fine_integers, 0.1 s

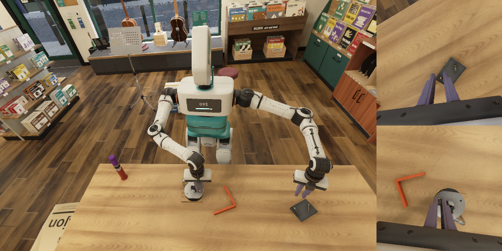R 531 17 137, 0 1 -100, 12 -99 -1, 9. L 464 530 101, 0 0 -100, 21 98 0, 22. Base. Camera 983 137 1038, -71 -21 -67, -19 98 -10
53066,1722,13687,-31291,-1889,20,901,46382,53030,10108,3291,31224,27,2155,0,0,0

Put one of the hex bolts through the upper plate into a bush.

52980,1679,13087,-31314,-1897,65,0,46375,53022,10108,3292,31223,25,2155,1,8,4
